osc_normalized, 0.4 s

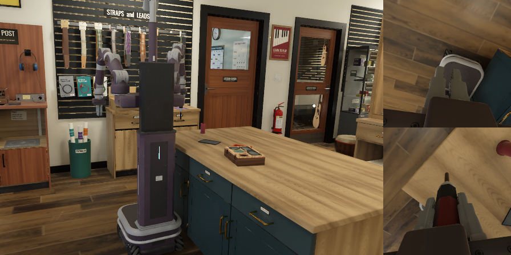R 371 -406 259, 0 0 -100, -57 -82 0, 32. L 460 260 173, 0 0 -100, 17 -99 0, 11. Base. Camera -2008 668 554, 88 -44 -19, -44 -90 3

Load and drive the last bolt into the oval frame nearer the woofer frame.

[0.007, -0.001, -0.003, 0.000, 0.000, 0.000, 0.98, 0.006, -0.001, -0.003, 0.000, 0.000, 0.000, 0.77, -0.001, 0.001, -0.001]
